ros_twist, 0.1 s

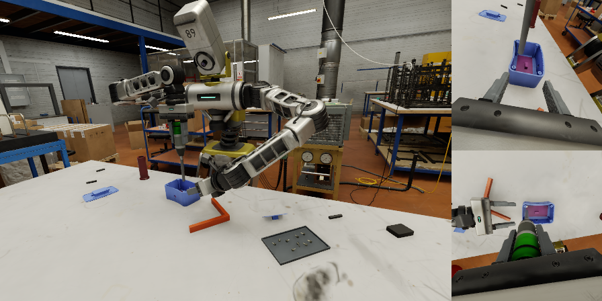R 376 32 247, 0 0 -100, 1 -100 0, 35. L 371 88 74, -27 -85 -46, -96 29 1, 64. Base. Camera 934 492 406, -86 -44 -28, -44 90 -5

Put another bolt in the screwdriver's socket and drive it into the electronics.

right_twist: {linear: {x: 0.000, y: 0.000, z: 0.000}, angular: {x: 0.00, y: 0.00, z: 0.00}}
right_gripper: {position: 0.025}
left_twist: {linear: {x: 0.044, y: 0.164, z: 0.133}, angular: {x: 0.65, y: 0.01, z: 0.68}}
left_gripper: {position: 0.024}
cmd_vel: {linear: {x: 0.000, y: 0.000}, angular: {z: 0.00}}
